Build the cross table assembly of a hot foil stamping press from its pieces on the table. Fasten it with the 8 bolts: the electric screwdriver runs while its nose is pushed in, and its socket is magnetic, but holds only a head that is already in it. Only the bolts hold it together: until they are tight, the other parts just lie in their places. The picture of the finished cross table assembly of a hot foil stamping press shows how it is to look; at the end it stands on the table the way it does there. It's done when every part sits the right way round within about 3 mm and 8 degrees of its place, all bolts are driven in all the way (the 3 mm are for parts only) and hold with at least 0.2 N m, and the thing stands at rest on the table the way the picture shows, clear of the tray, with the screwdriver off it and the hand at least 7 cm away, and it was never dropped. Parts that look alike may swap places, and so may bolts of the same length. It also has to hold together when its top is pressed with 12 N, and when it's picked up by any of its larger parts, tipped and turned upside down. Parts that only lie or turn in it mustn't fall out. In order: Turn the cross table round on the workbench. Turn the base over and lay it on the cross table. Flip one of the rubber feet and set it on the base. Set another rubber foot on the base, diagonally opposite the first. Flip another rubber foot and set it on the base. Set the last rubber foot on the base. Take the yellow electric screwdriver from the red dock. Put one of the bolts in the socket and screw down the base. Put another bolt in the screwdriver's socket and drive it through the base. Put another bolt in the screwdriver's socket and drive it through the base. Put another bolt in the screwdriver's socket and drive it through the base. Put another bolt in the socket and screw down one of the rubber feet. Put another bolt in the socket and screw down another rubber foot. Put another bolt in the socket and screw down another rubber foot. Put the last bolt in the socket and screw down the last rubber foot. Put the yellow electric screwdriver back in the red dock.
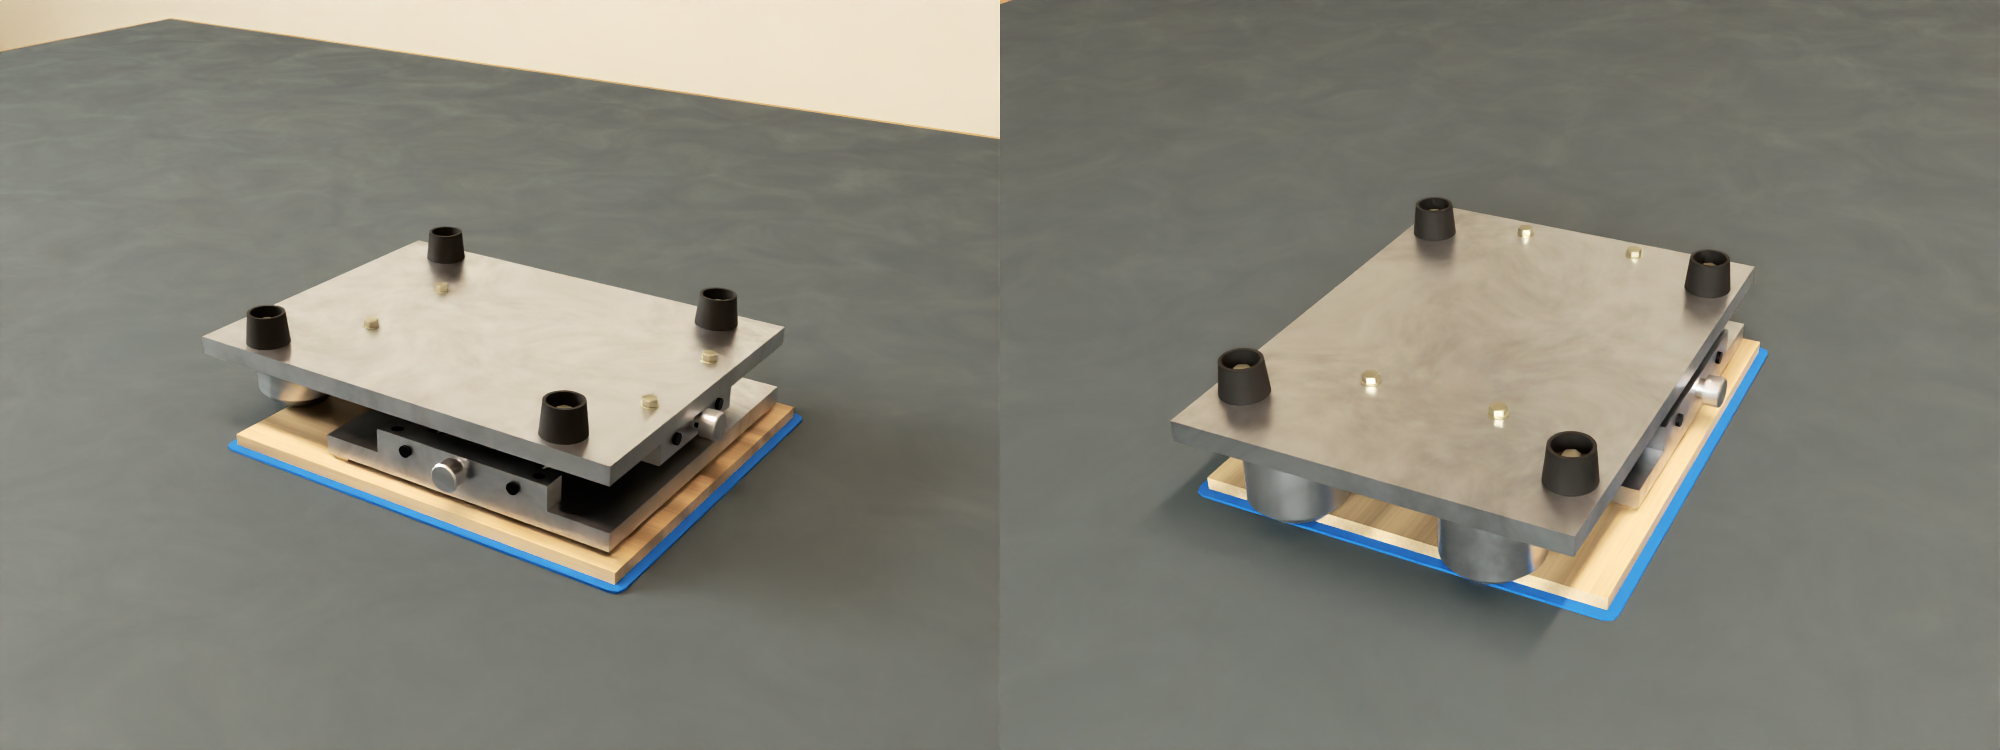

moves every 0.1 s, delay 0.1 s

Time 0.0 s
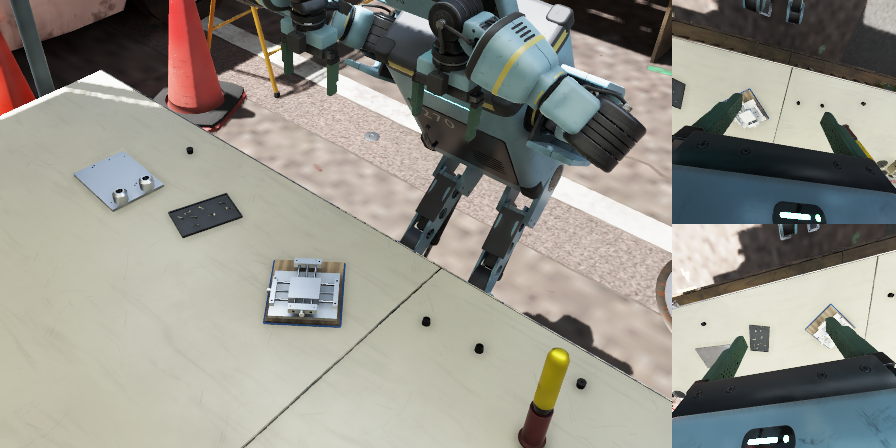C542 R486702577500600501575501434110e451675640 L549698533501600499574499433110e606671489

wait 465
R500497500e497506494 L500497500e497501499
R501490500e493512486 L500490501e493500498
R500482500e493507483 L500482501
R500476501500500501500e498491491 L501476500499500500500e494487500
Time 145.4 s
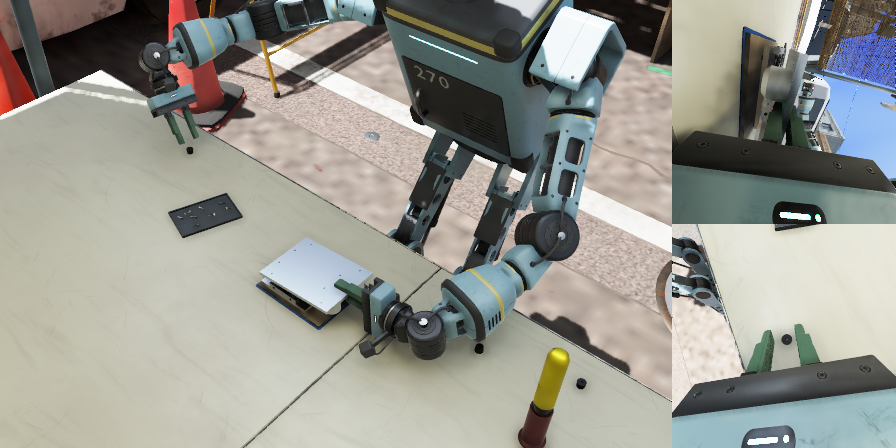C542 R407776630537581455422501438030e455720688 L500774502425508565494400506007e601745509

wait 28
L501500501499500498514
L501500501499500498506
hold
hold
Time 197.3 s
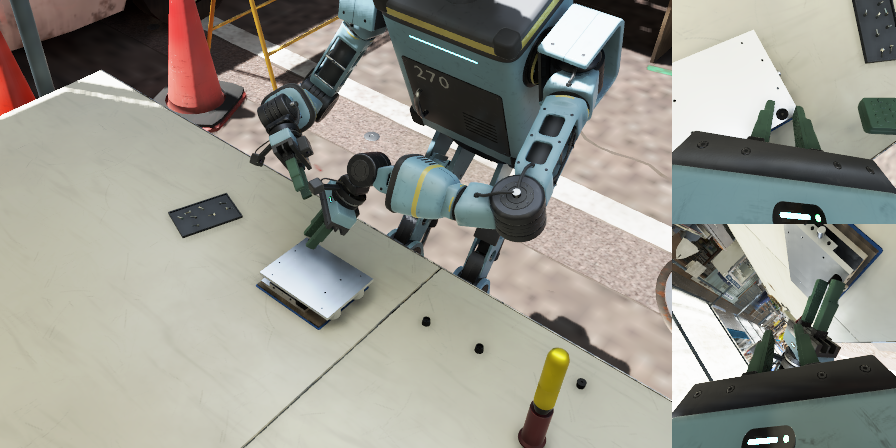C542 R482746541529528408533587537028e486763659 L484773534443582493486499599027e582720499

R497501502500499505500 L500496500
R493502505501498511500 L501492499
R488503510503496520500 L503485497
R482503514504493529500 L505480494500500500503
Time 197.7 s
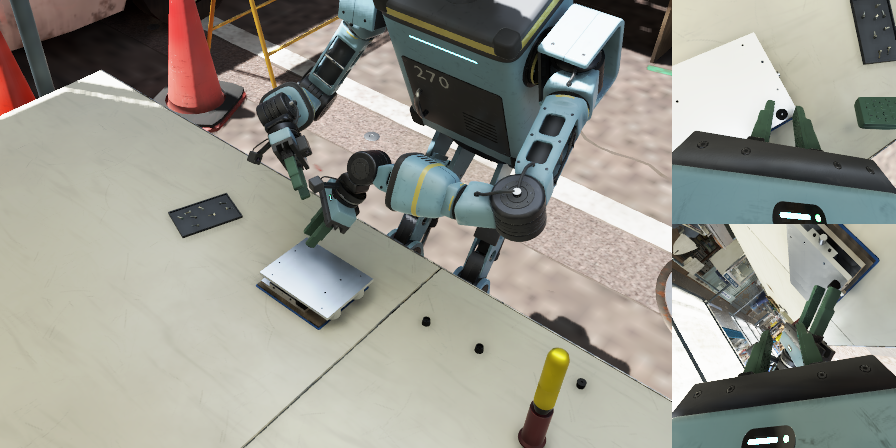C542 R481746542528531409526589538034e484762660 L484771534443582493486499599027e582719499

R477504516505491535500 L511478488
R474505517506489538500 L520479482
R475506518507486538500 L529484476e532485482
R476507519508484537500 L535489471
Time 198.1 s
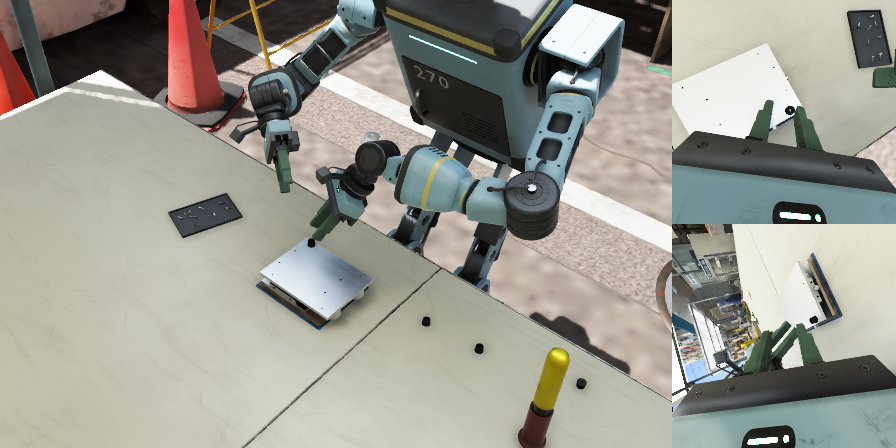C542 R472748549519548415476587544034e472753666 L490762529443582492486499599030e588714495

R475506520510483537500 L538495467
R475505519511482535500 L539500467
R475504519512480534500 L541503466e550492491
R475505519513478532500 L542505467
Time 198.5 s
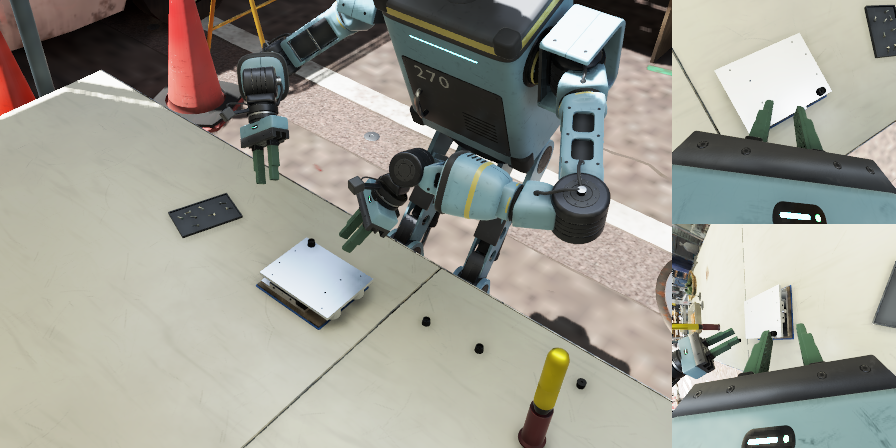C542 R461750557508567426425553540034e461740670 L506759516443581492486500599030e607710488

R476504517512479528500 L542507469
R478503515511482524500 L542510469
R485502511509487516500 L541513468e547491505
R491501508506492509500 L540516470
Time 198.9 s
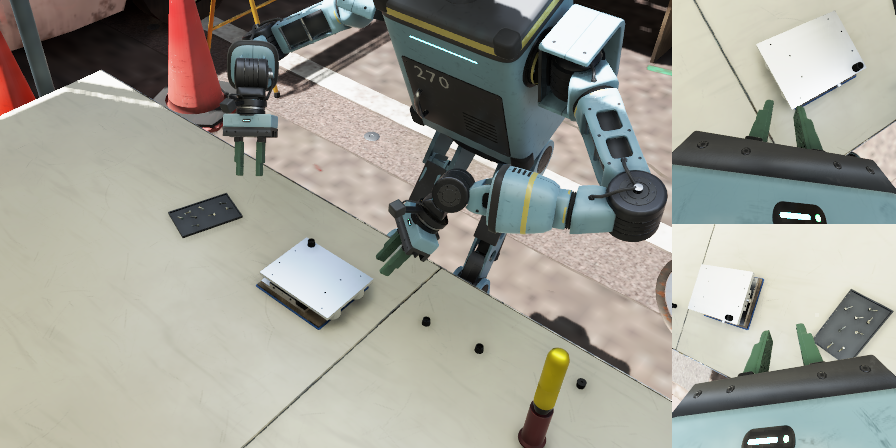C542 R450752565496580440402507516034e453729672 L526763501443582493486499599030e635706488

R495501504503496504500 L535520473
L529524479
L521524484
L514522489
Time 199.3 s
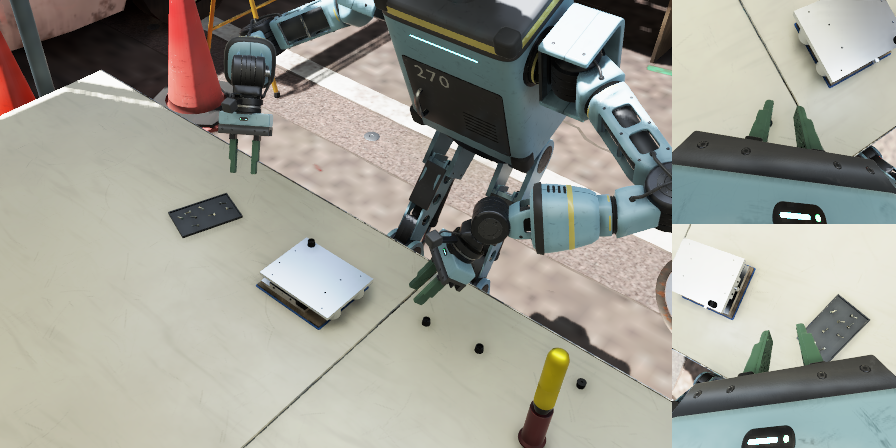C542 R449753566494582443401501511034e453728672 L540772490443582493486499599030e647705492

L507517494
L502510499
hold
L499501501
